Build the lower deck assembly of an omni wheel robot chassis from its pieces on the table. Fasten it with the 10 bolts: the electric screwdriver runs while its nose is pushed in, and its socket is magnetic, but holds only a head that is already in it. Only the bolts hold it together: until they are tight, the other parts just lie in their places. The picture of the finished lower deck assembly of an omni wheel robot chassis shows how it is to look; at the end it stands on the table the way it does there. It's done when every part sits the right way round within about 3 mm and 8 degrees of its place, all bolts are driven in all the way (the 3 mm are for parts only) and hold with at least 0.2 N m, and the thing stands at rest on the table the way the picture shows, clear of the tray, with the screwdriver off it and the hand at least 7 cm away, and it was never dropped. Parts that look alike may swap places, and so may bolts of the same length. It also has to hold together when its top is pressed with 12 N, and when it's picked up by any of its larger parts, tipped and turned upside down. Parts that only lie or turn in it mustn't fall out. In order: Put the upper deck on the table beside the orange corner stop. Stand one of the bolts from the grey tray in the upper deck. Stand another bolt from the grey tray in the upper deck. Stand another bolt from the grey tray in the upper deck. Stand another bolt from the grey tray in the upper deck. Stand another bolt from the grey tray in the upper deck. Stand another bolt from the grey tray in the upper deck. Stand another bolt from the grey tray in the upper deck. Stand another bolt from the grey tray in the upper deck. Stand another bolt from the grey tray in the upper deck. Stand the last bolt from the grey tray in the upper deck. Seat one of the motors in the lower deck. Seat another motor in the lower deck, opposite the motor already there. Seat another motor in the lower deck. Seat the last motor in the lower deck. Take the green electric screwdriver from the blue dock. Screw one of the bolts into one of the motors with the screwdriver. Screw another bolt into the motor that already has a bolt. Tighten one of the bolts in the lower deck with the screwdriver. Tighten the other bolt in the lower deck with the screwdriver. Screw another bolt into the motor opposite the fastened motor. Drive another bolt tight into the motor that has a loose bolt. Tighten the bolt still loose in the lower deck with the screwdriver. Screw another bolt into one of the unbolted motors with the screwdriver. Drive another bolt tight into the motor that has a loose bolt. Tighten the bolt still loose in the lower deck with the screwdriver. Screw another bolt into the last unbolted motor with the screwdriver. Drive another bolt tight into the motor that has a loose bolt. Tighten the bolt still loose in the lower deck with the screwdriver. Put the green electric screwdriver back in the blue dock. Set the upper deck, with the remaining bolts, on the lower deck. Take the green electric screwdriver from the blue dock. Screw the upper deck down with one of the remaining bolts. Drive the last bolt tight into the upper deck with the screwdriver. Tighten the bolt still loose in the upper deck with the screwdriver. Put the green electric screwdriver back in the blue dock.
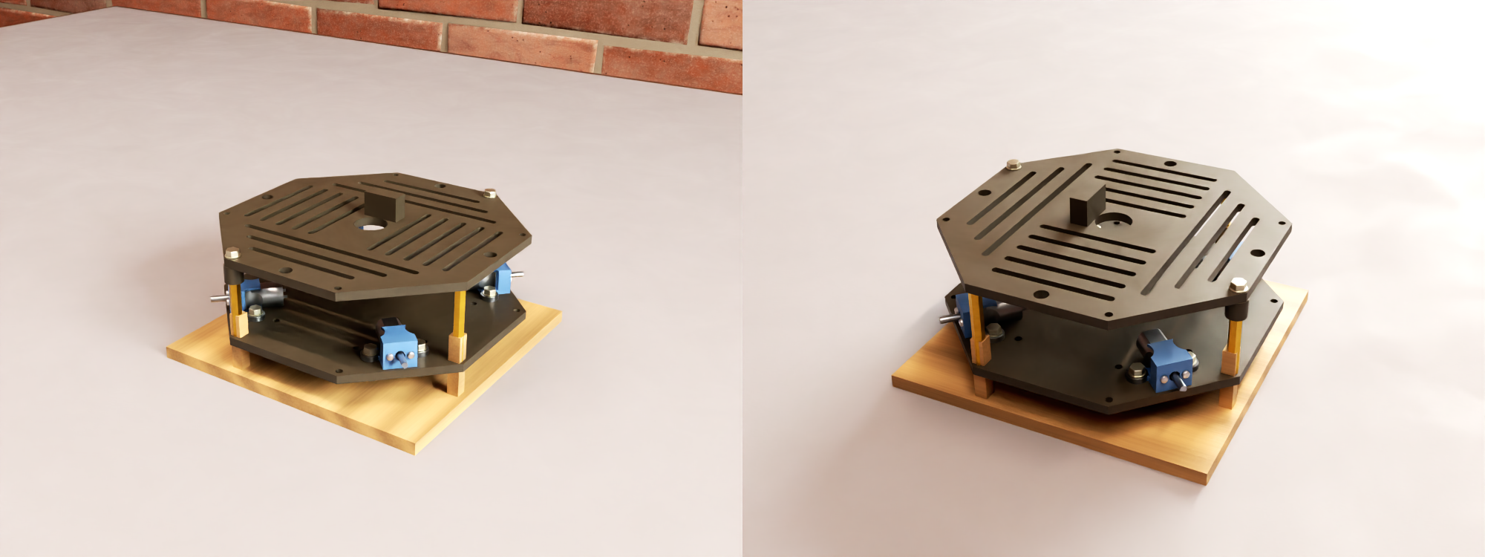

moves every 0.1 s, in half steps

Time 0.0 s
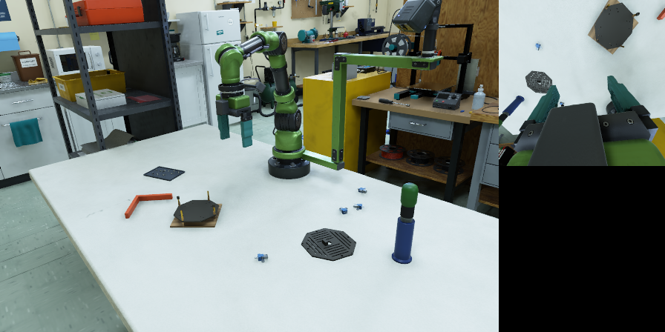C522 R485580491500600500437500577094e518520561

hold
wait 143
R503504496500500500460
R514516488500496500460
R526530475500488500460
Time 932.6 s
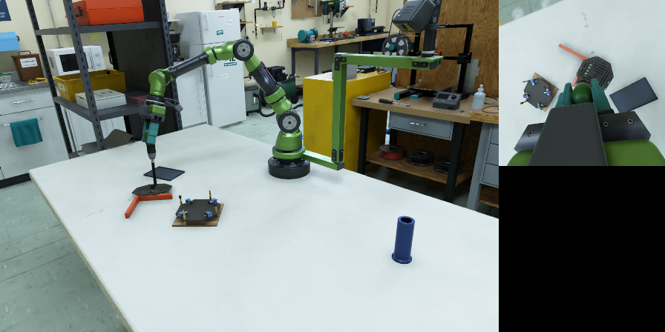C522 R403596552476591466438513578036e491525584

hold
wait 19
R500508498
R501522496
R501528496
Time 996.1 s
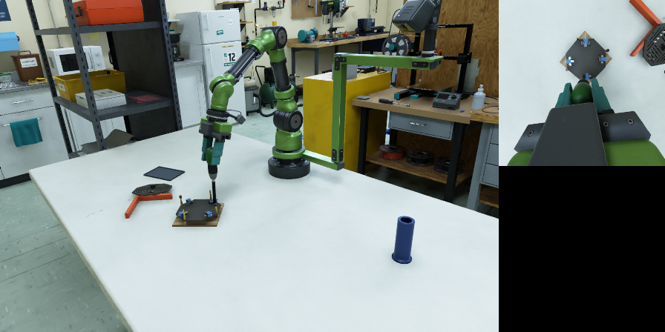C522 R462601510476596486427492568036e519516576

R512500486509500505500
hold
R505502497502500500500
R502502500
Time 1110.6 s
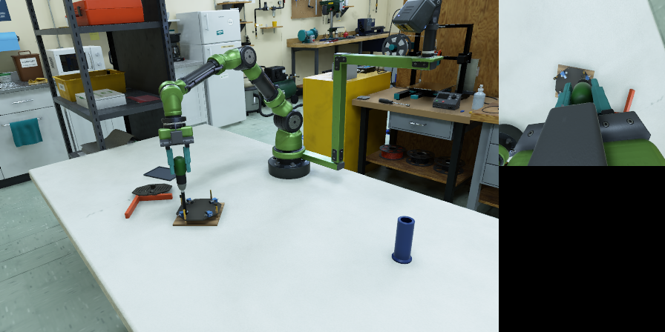C522 R442601493503598479404497473036e491530562

hold
hold
hold
hold
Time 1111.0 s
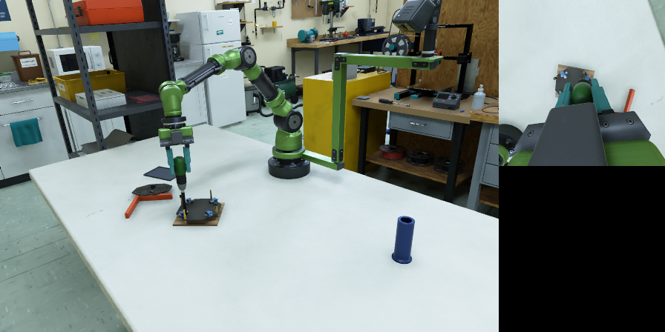C522 R442601493503598479404497473036e491530562

hold
hold
hold
hold
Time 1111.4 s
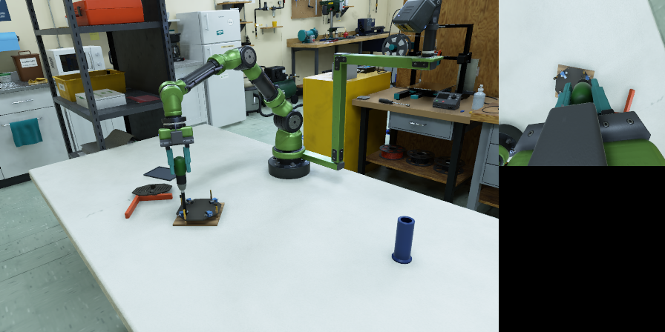C522 R442601493503598479404497474036e491530562

hold
hold
hold
hold
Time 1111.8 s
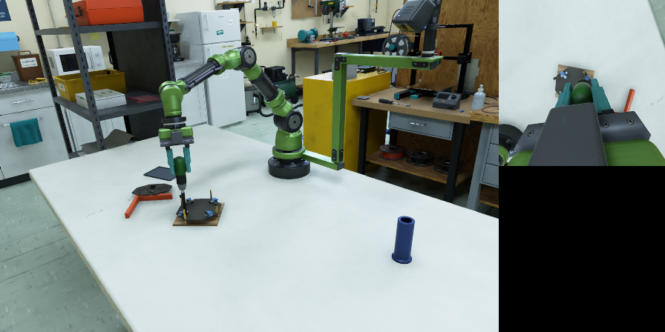C522 R442602493503598479404497473036e491530562

hold
hold
hold
hold
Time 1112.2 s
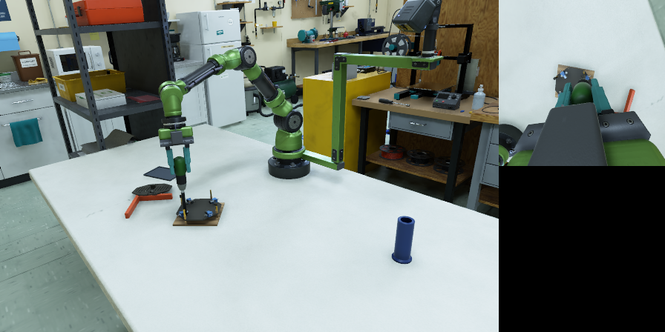C522 R442602493503598479404497473036e491530562

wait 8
R502508500
R509504493505500505500
R516502486509500509500
R514502488507500509500
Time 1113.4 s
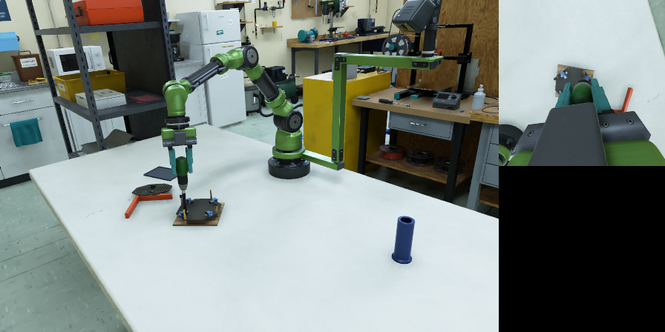C522 R444601491498599483404493473036e493529560

hold
R502502498
hold
R502506498
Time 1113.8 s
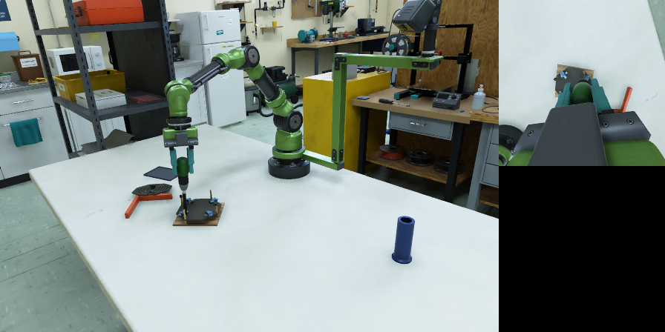C522 R444601491497599484404493473036e494529560

R502508498
R500510498
R500512498
hold
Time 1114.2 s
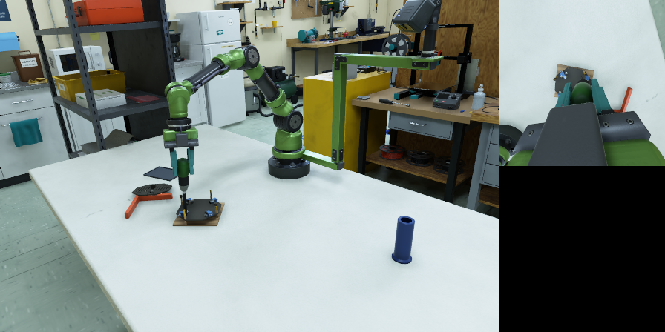C522 R444602491497599484404493472036e494529559

hold
R500508500498502498500
hold
hold
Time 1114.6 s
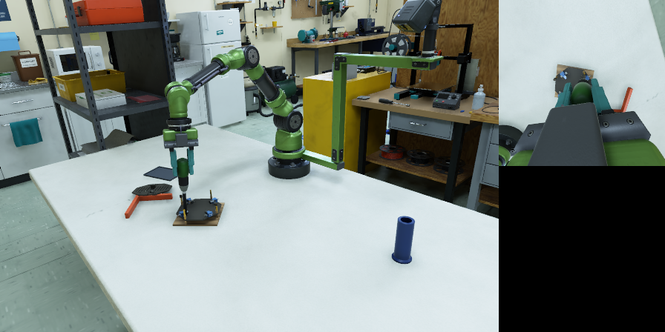C522 R444602491497599484404493473036e494529559

hold
hold
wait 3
R502504500
R502498500
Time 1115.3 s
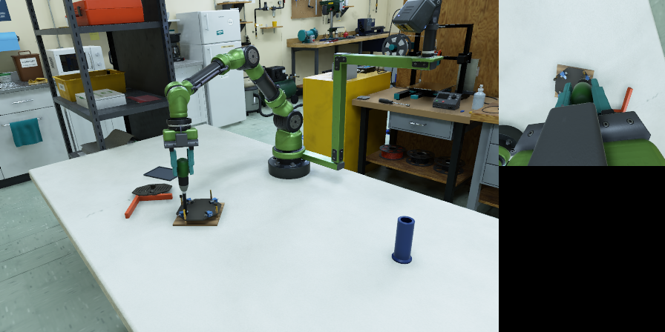C522 R444602491497599484404493473036e494529559

R502498500
hold
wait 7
R502502502
R505500507496500501500
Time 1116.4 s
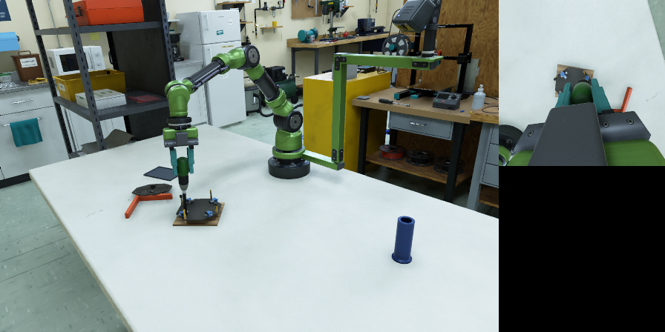C522 R444601491497599483404493473036e494529560

R509500511493498505500
R513500506497498510500
R518502499502500512500
R527506492507500519500
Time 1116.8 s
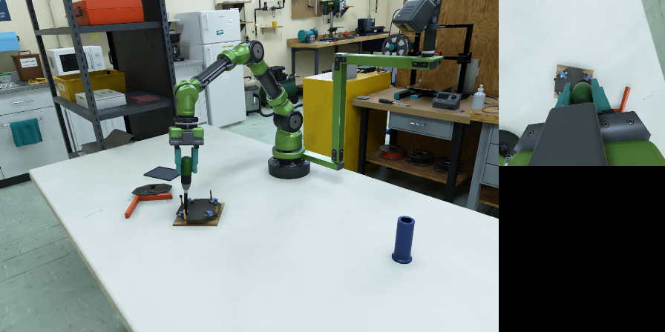C522 R447601492490598481405485473036e498525563

R536510489511500526500
R540512487512500530500
R538512489510500528500
R525506493508500517500
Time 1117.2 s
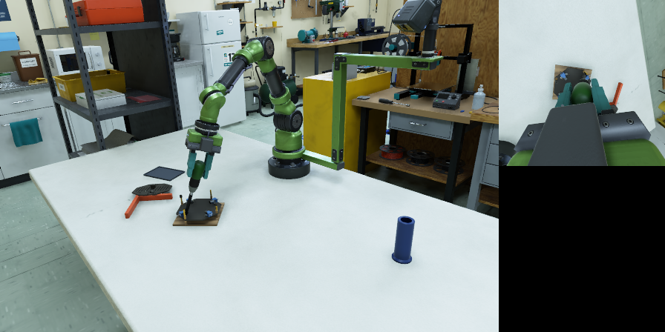C522 R454604489471595488409469471036e507523560

R510496497
R496488501501500496500
R488482502497500492500
R492486503497500494500
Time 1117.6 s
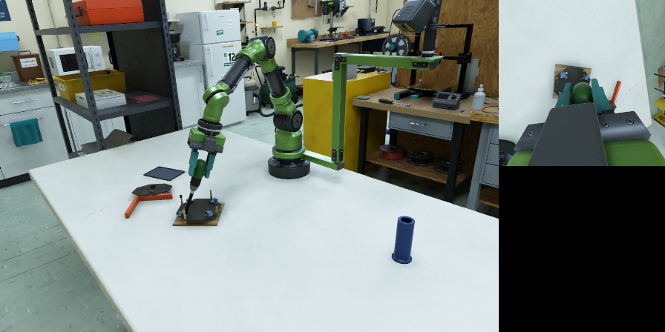C522 R456603489469594490410467471036e507523560

hold
hold
hold
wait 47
R500492500
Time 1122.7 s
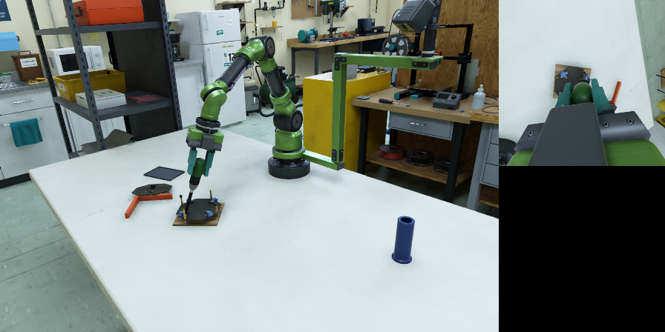C522 R455602489471595488410469471036e507523560

R500470498
R503446496
R508424487
R515410480
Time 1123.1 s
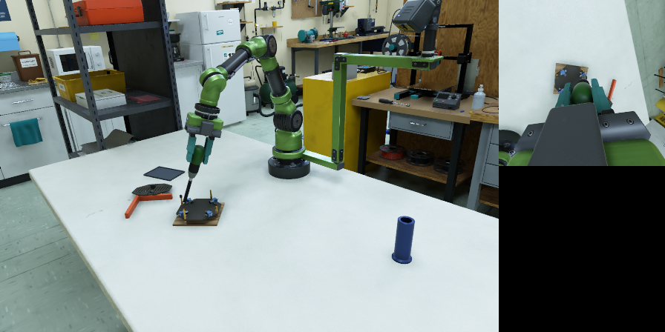C522 R456589487471595488410469471036e509522562

R518404472
R521406469
R525410465499498496500
R532416458495498493500
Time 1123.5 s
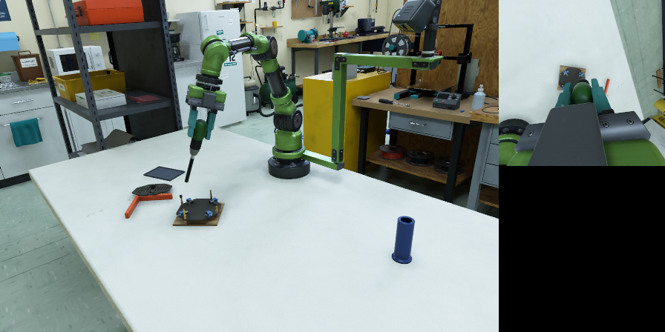C522 R461569480473596488409471471036e510523558

R546432448493498491500
R559452438493498491500
R568474433493498489500
R574488432493496489500
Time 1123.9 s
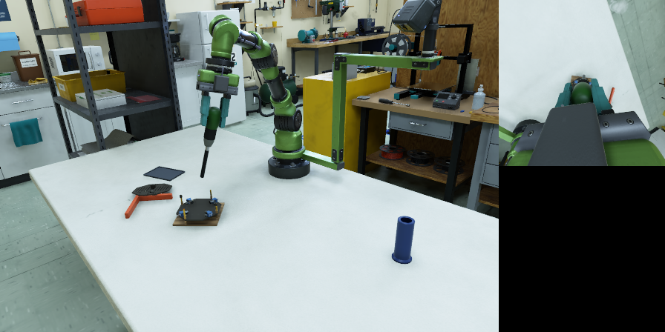C522 R474560467481597483407476470036e509528548

R582494435493496489500
R587494440491496489500
R586496447491498489500
R590498452491498489500
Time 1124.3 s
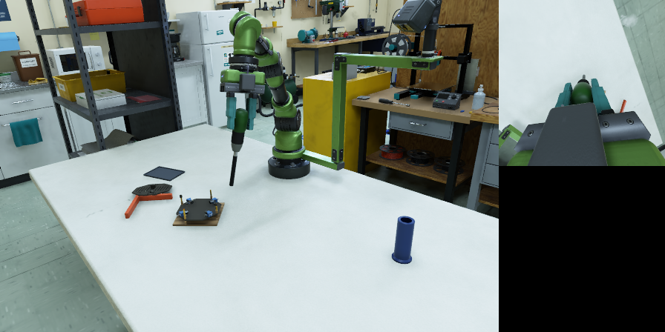C522 R493560454489597477406482469036e513534538

R595496457493496489500
R599494459493496489500
R600496466493498489500
R601498474492498487500
